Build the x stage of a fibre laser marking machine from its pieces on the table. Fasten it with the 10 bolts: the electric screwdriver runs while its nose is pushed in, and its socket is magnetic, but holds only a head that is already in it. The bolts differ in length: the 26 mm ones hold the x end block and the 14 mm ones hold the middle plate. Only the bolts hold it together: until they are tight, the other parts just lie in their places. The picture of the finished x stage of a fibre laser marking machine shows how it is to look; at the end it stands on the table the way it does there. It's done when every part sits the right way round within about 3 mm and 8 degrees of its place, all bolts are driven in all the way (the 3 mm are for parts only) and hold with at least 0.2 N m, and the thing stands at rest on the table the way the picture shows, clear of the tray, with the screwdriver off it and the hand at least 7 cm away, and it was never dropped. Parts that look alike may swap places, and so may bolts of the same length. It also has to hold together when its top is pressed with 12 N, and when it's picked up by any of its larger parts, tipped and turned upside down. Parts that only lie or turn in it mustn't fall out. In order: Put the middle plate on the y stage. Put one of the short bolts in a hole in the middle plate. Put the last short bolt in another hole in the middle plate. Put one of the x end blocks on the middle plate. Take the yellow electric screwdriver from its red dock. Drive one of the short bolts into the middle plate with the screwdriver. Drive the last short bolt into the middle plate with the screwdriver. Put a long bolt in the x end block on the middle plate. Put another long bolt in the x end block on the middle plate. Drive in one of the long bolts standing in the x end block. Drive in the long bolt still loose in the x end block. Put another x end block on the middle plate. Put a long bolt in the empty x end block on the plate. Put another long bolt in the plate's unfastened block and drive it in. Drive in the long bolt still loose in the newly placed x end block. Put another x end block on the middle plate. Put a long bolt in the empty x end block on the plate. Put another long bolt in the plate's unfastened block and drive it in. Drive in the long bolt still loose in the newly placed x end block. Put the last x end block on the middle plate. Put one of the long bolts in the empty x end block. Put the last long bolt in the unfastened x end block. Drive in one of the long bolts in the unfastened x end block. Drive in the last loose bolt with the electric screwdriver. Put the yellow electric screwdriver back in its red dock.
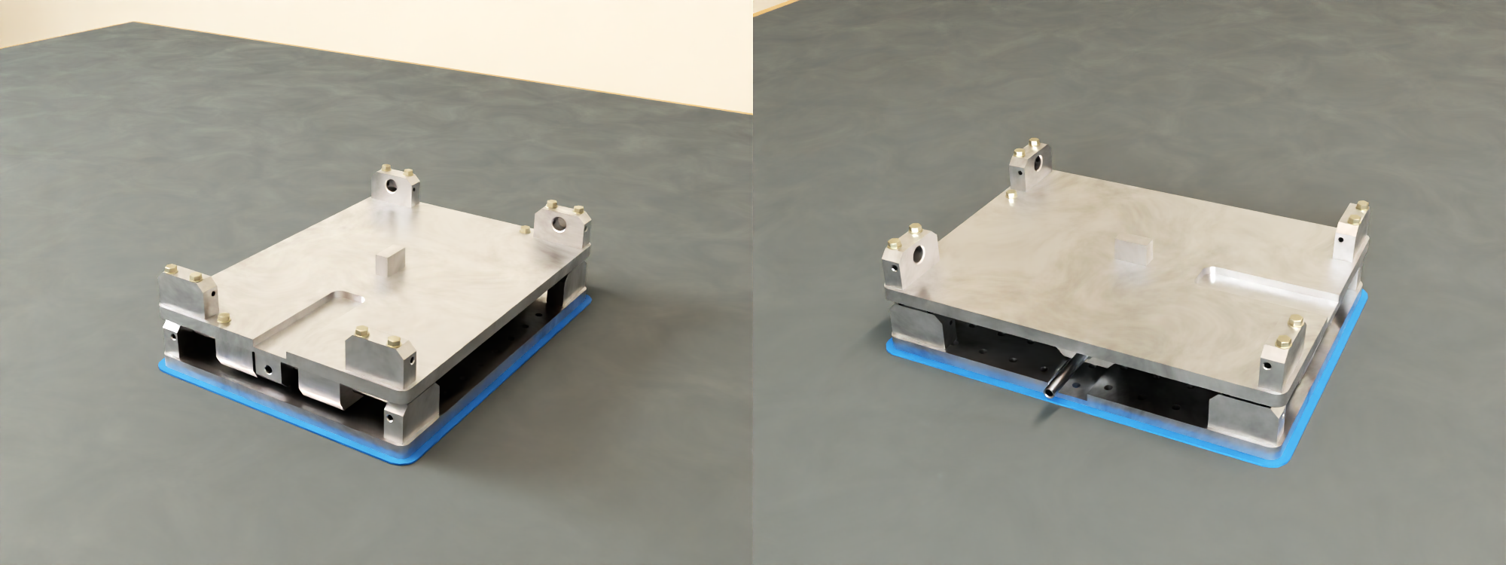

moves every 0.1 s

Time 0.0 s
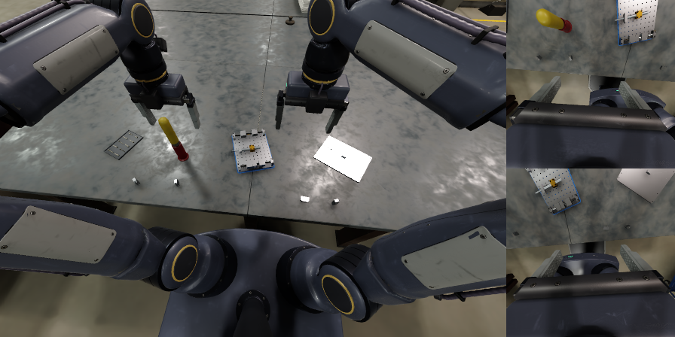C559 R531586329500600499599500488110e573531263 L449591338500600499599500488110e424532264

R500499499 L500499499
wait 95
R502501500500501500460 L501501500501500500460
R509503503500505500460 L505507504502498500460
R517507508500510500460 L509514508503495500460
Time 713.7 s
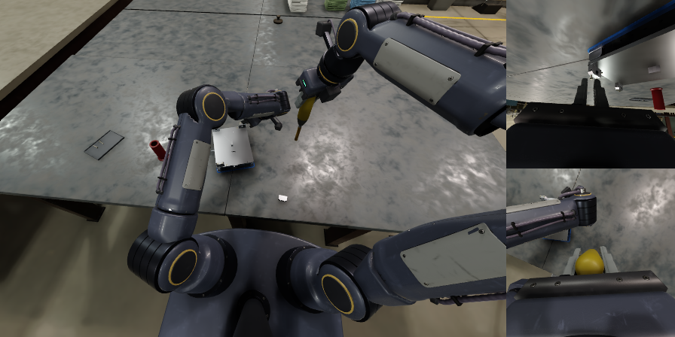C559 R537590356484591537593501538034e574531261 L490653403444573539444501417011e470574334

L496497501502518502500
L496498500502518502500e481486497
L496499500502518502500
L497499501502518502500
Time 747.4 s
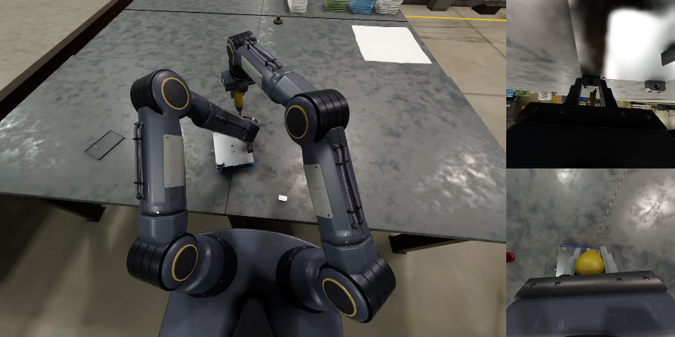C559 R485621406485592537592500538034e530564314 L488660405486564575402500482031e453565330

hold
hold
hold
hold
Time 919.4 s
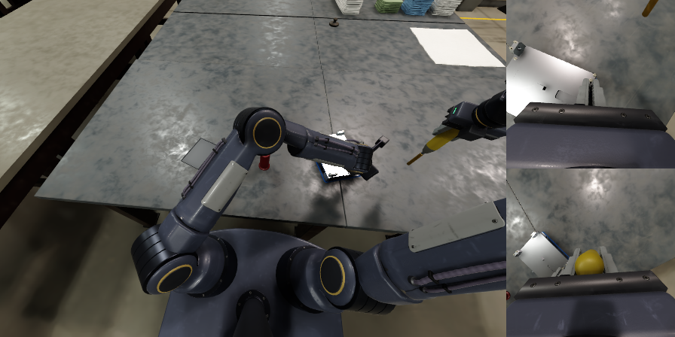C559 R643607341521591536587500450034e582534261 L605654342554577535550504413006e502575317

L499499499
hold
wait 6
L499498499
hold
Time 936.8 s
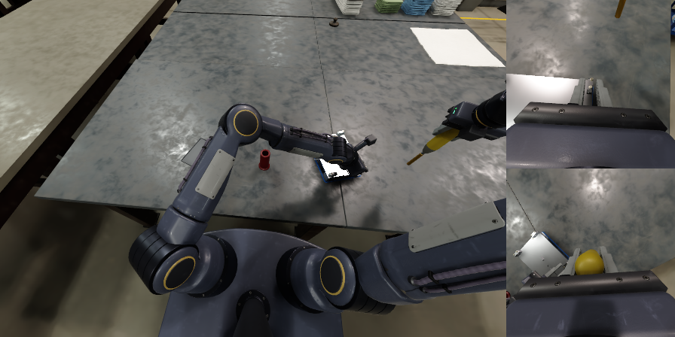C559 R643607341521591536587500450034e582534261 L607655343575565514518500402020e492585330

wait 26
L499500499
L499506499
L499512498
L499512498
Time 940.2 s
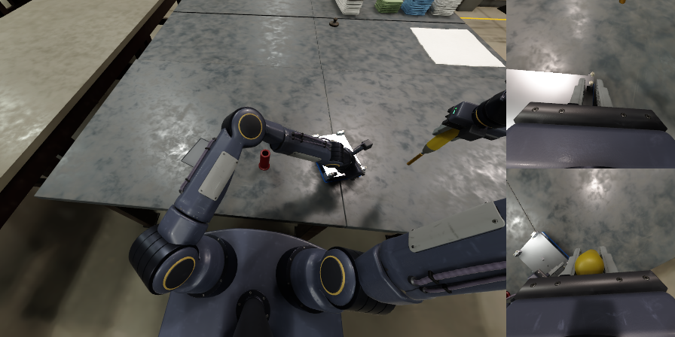C559 R643607341521591536587500450034e582534261 L607661343575565514518500402020e493587329

hold
L499499499501500500480
hold
hold
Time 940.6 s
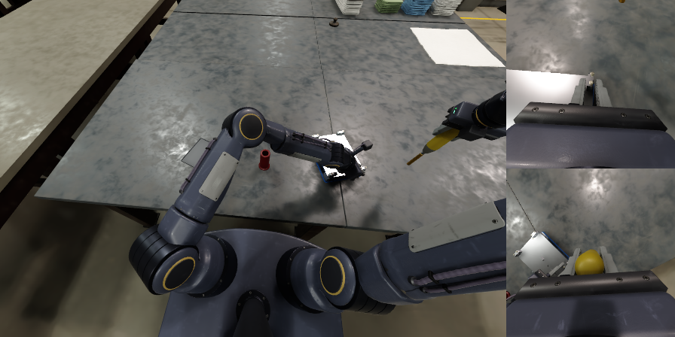C559 R643607341521591536587500450034e582534261 L608661343575565514518501402011e494587329

hold
hold
hold
hold
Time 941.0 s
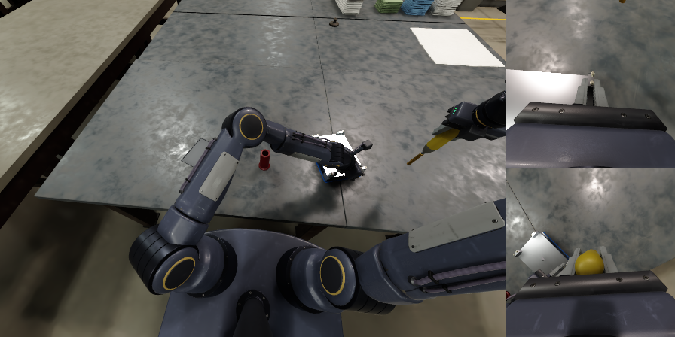C559 R643607341521591536587500450034e582534261 L607661343575565514518501402010e494587329

hold
hold
hold
hold
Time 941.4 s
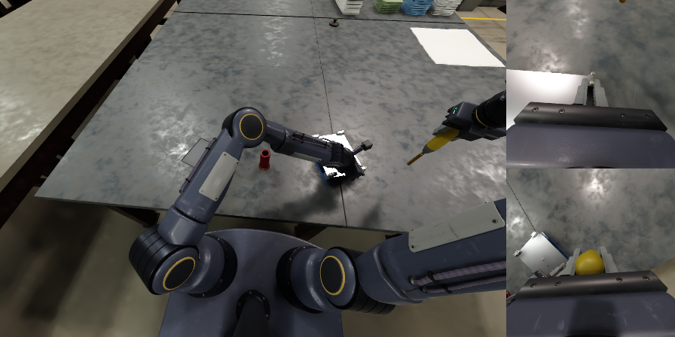C559 R643607341521591536587500450034e582534261 L607661343575565514518501402010e494587329

hold
hold
hold
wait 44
L499499499
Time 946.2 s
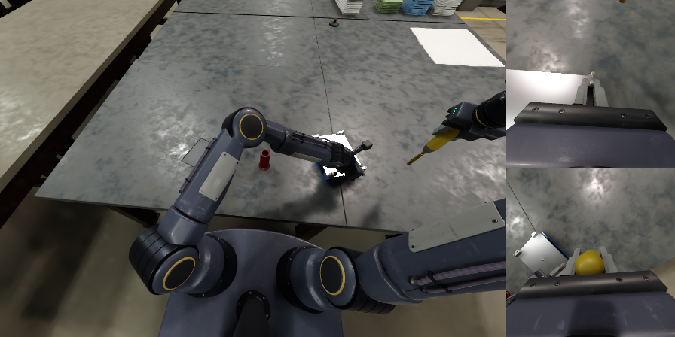C559 R643607341521591536587500450034e582534261 L607661343575565514518501402010e494587329

hold
L499499500
hold
hold
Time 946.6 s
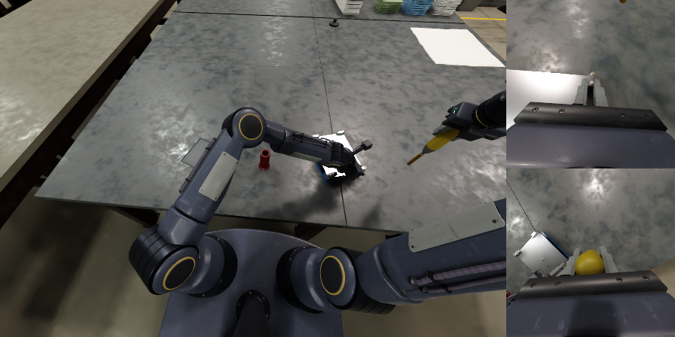C559 R643607341521591536587500450034e582534261 L608661343575565514518500402010e494587329

hold
hold
hold
hold
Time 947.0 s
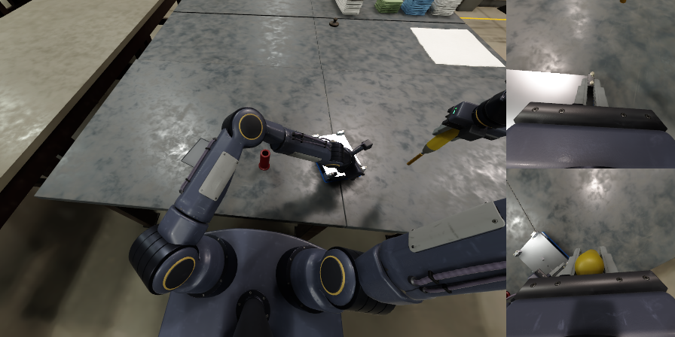C559 R643607341521591536587500450034e582534261 L608661343575565514518501402010e494587329

hold
hold
hold
hold
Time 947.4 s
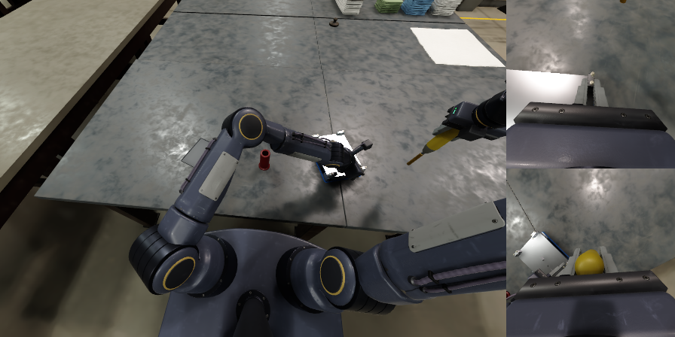C559 R643607341521591536587500450034e582534261 L608661343575565514518501402010e494587329

hold
hold
hold
hold
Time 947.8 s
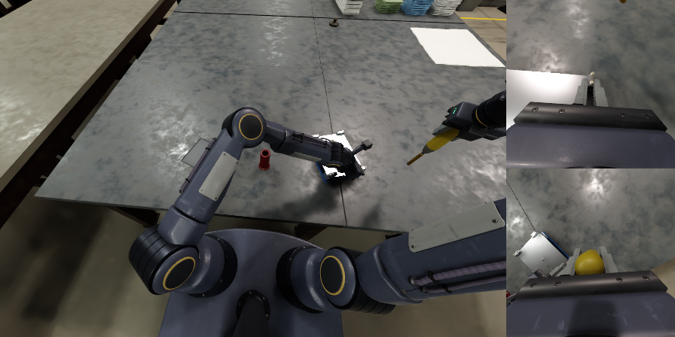C559 R643607341521591536587500450034e582534261 L608661343575565514518501402010e494587329

hold
hold
hold
hold
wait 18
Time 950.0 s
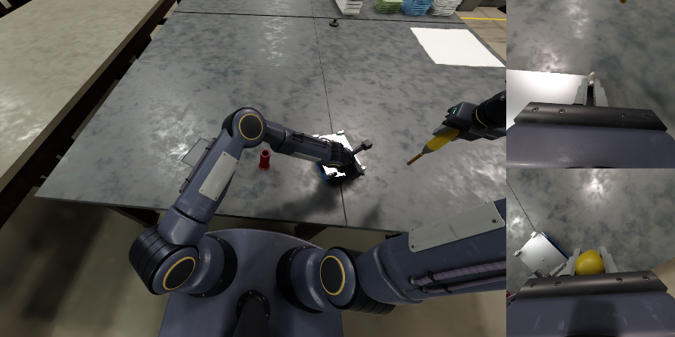C559 R643607341521591536587500450034e582534261 L608661343575565514518501402010e494587329

L500499498
hold
hold
hold
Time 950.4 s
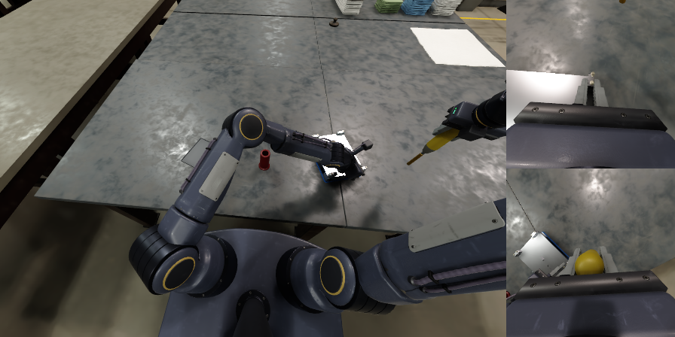C559 R643607341521591536587500450034e582534261 L608661343575565514518501402010e494587329

hold
hold
hold
hold
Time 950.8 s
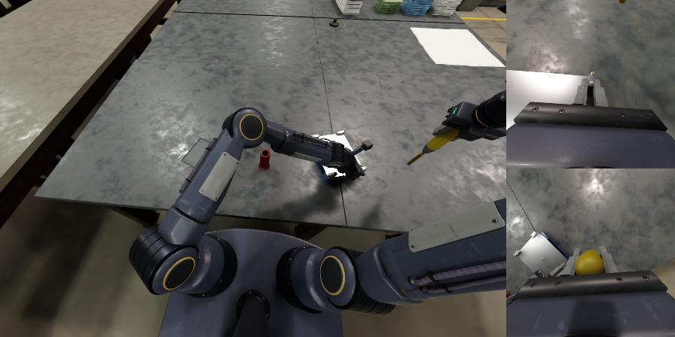C559 R643607341521591536587500450034e582534261 L608661343575565514518501402010e494587329

hold
hold
hold
hold
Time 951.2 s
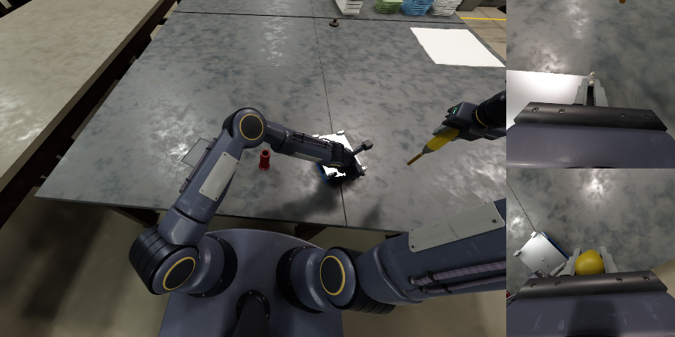C559 R643607341521591536587500450034e582534261 L608661343575565514518501402010e494587329

hold
hold
hold
hold
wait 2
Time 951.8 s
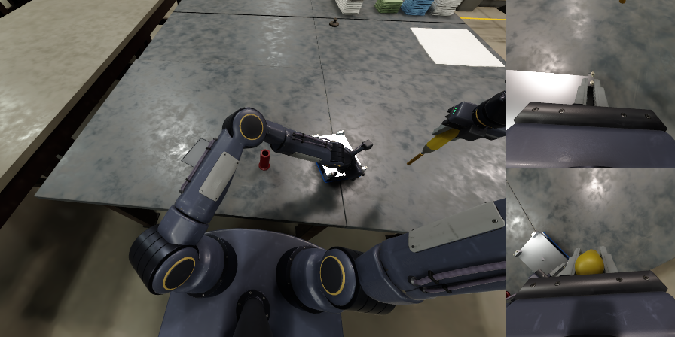C559 R643607341521591536587500450034e582534261 L608661343575565514518501402010e494587329

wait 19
R494498499
R485500500
R473501502
R462501505
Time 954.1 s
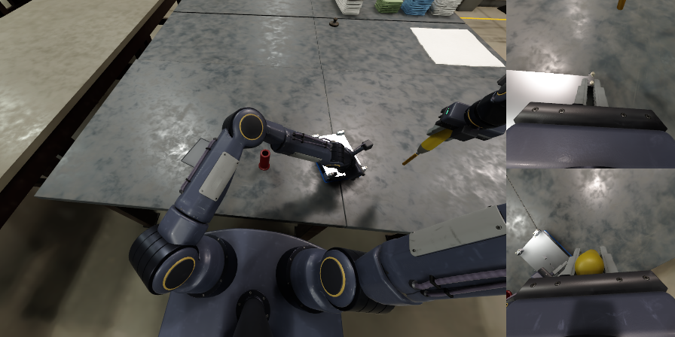C559 R637608342521591536586500450034e581533259 L608661343575565514518501402010e494587329

R453503507500501500500
R447506507
R451511506
R462516504
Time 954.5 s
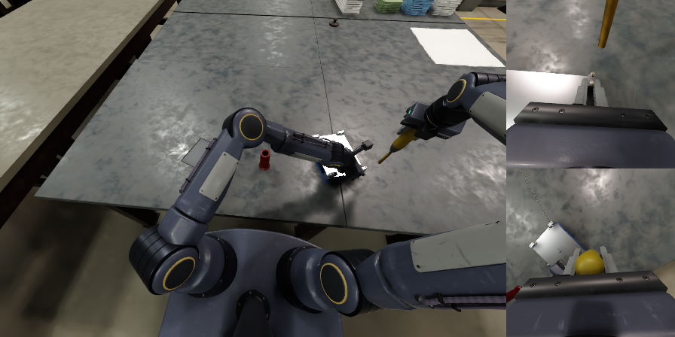C559 R618612345522591536586500449034e579532254 L608661343575565514518501402010e494587329

R477516501
R490511499500501500500
R497506499
R499503499500500500500
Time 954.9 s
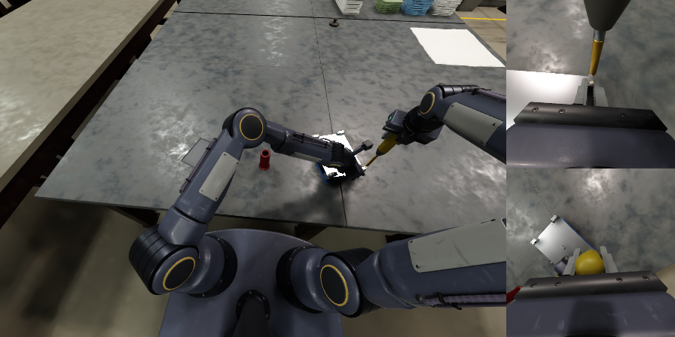C559 R612618346522591536586500448034e579532256 L608661343575565514518501402010e494587329

R499500499
hold
hold
hold
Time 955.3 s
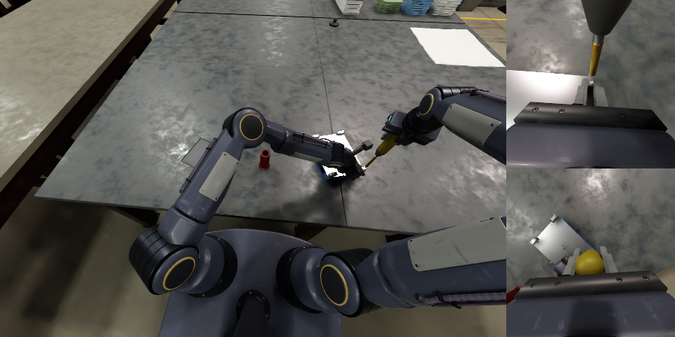C559 R612618346522591536586500448034e579532256 L608661343575565514518501402010e494587329

hold
hold
hold
hold
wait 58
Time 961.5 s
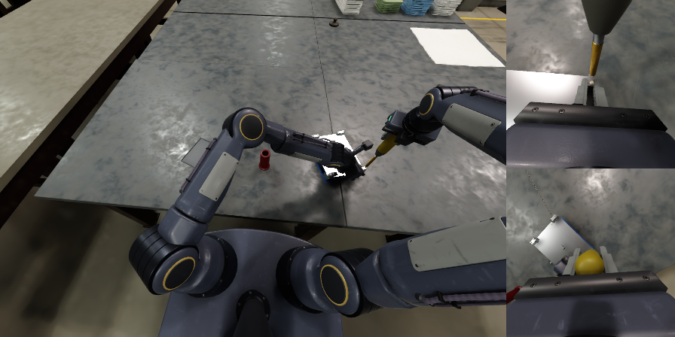C559 R612618346522591536586500448034e579532256 L608661343575565514518501402010e494587329

hold
hold
hold
hold
hold
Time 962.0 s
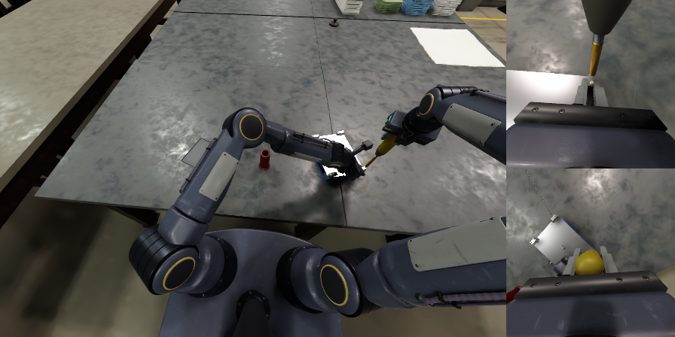C559 R612618346522591536586500448034e579532256 L608661343575565514518501402010e494587329

hold
hold
hold
hold
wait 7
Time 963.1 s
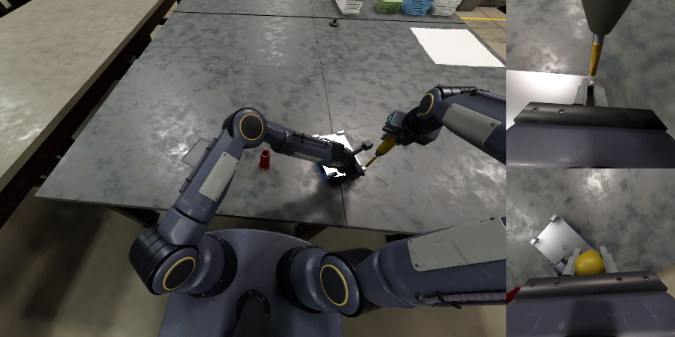C559 R612618346522591536586500448034e579532256 L608661343575565514518501402010e494587329

hold
hold
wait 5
R499500499
R500503498
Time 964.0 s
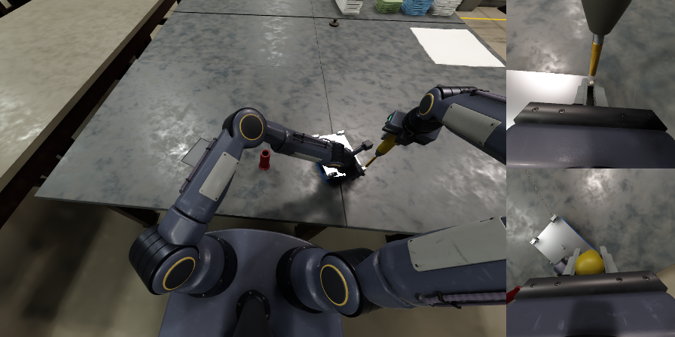C559 R612618346522591536586500448034e579532256 L608661343575565514518501402010e494587329

R500507498
R499508498
R498509498
hold
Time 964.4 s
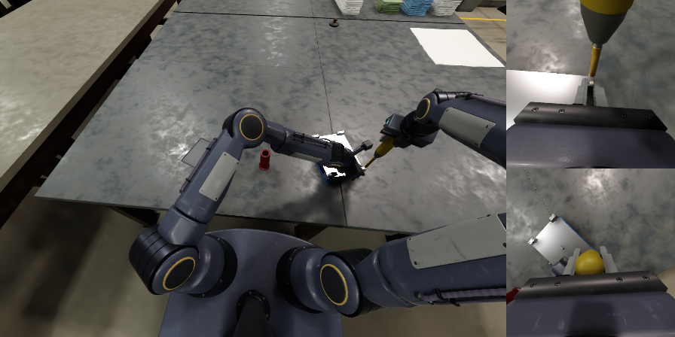C559 R612621346522590537586500449034e579532258 L608661343575565514518501402010e494587329

R499506498
hold
R496505498
L500499499
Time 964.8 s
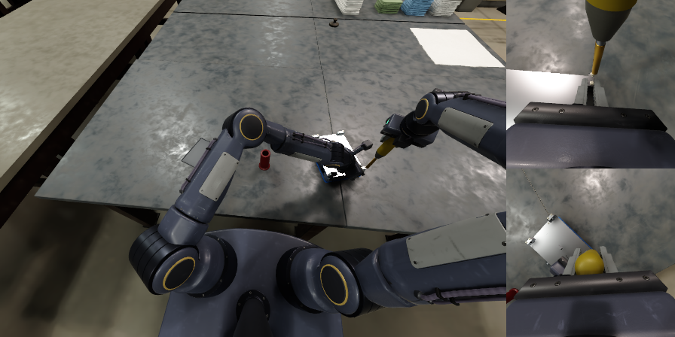C559 R612621346522591535586499449034e579532258 L608661343575565515518501402010e494588329

hold
hold
hold
hold
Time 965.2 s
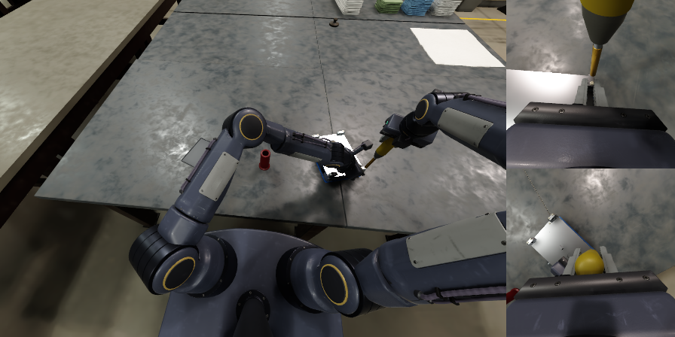C559 R612621346522591536586499449034e579532258 L608661343575565514518501402010e494587329

hold
hold
R499503499
R499504498
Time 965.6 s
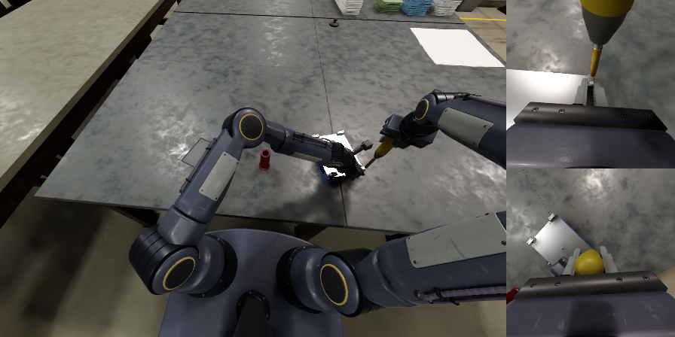C559 R612621346522591536586500449034e579532258 L608661343575565514518501402010e494587329

R499504498
R498504498
R498504499
hold
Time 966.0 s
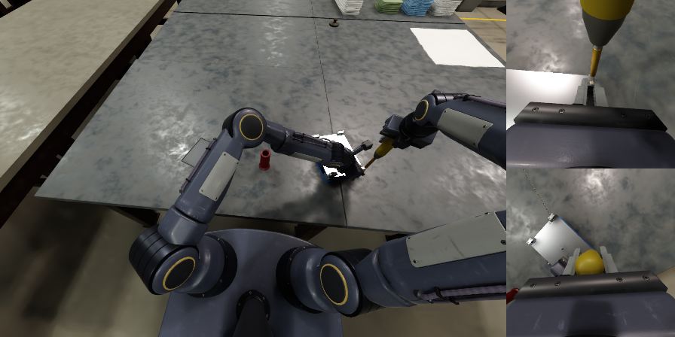C559 R613622346522591536586500448034e579532258 L608661343575565514518501402010e494587329

R499505499
hold
hold
hold
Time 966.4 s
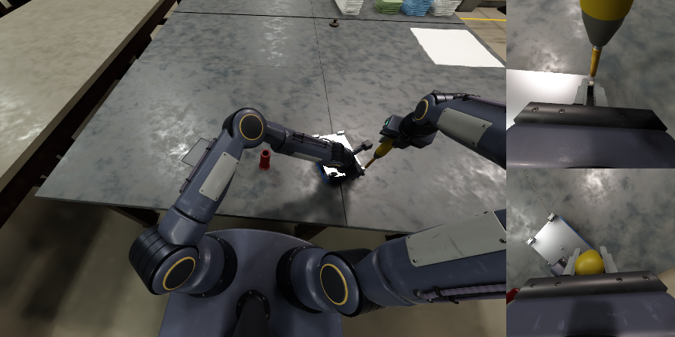C559 R613622346522591536586500448034e579532259 L608661343575565514518501402010e494588329

hold
hold
hold
hold
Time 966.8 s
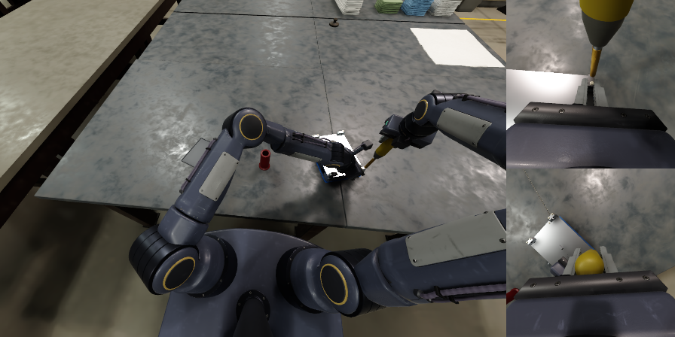C559 R613622346522591536586500448034e579532259 L608661343575565514518501402010e494588329

R499505498
hold
hold
hold
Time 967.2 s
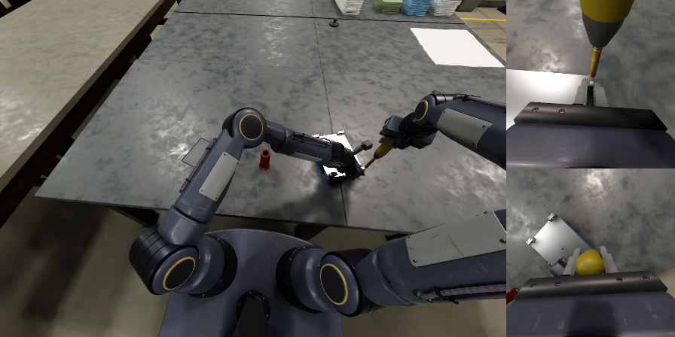C559 R613622346522591536586500449034e579532259 L608661343575565514518501402010e494588329

hold
hold
hold
R498505499
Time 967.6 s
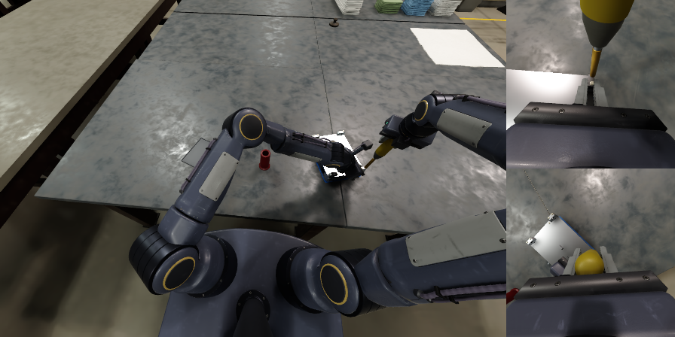C559 R613622346522591536586500448034e579532259 L608661343575565514518501402010e494588329

hold
hold
hold
hold
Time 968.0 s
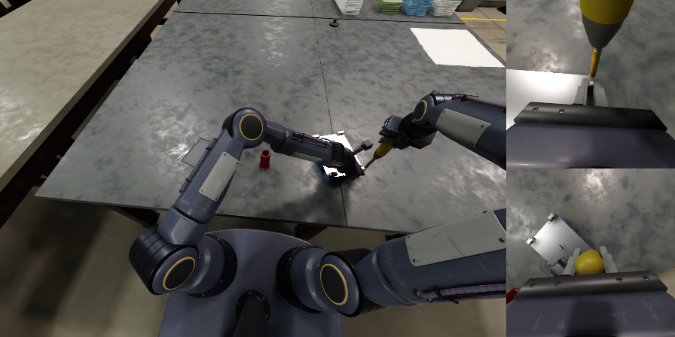C559 R613622346522591536586499448034e579532259 L608661343575565514518501402010e494588329

R499505498
hold
hold
hold
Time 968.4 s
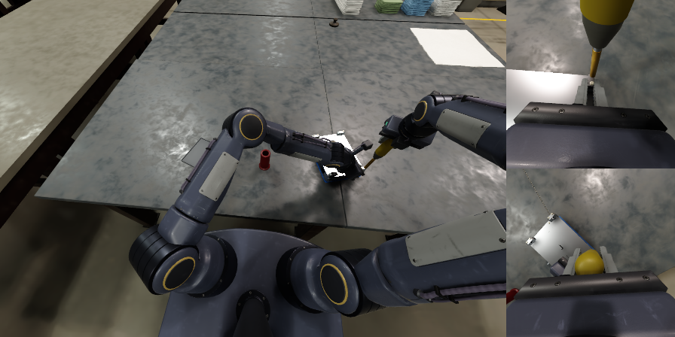C559 R613622346522591536586500448034e579532259 L608661343575565514518501402010e494588329

hold
hold
hold
hold
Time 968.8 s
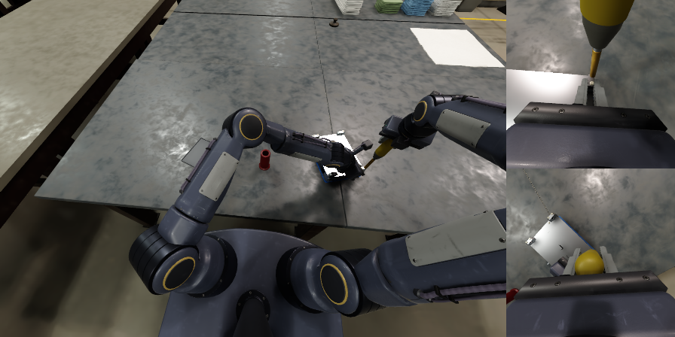C559 R613623346522591536586500449034e579532259 L608661343575565514518501402010e494587329

hold
R499505499
hold
hold
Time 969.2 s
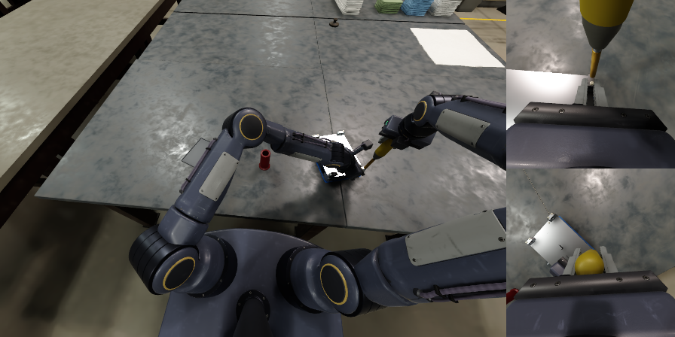C559 R613623346522591536586500449034e579532259 L608661343575565514518501402010e494587329

hold
hold
R498505498
hold
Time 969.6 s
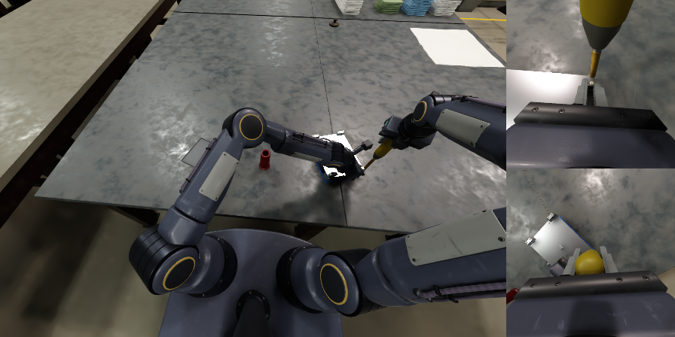C559 R613623346522591536586500448034e579532259 L608661343575565514518501402010e494588329

hold
hold
hold
hold
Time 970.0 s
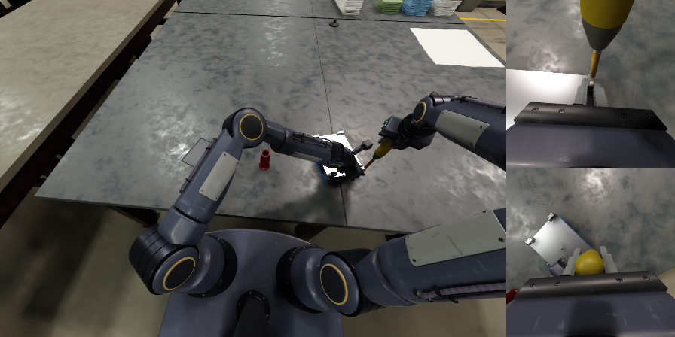C559 R613623346522591536586500449034e579532259 L608661343575565514518501402010e494587329

hold
hold
hold
R499505499
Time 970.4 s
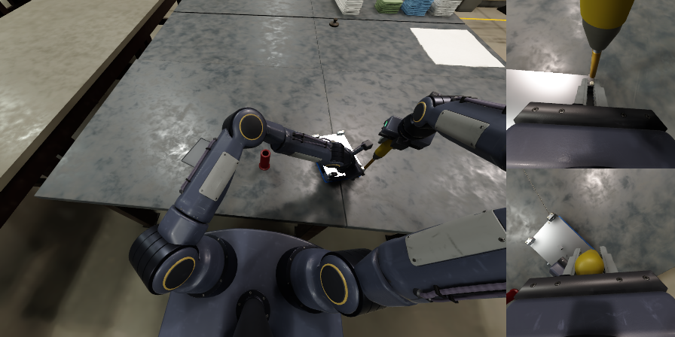C559 R613623346522591536586500448034e579532259 L608661343575565514518501402010e494588329

hold
hold
L501499499500500499500
hold
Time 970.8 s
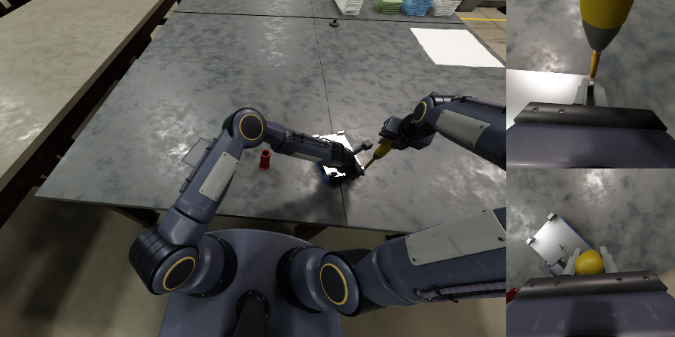C559 R613623346522591536586500449034e579532259 L608661343575565514518501402010e494588329

hold
L501499499500500499514
R498503498 L501499499500500500510
R498501498
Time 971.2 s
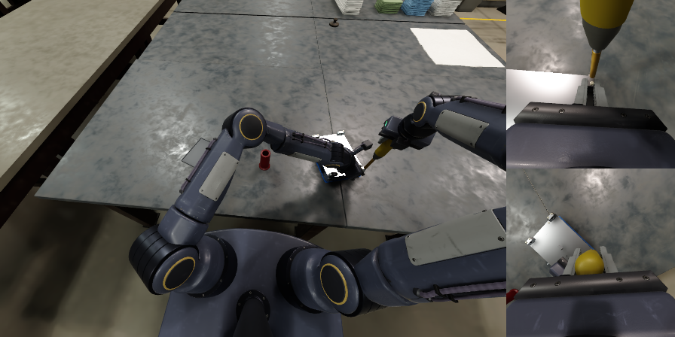C559 R613623346522591536586500449034e579532259 L608661343575564514518500402017e494588329

R498498498 L499500500
R498494499
R498492499
R498490498
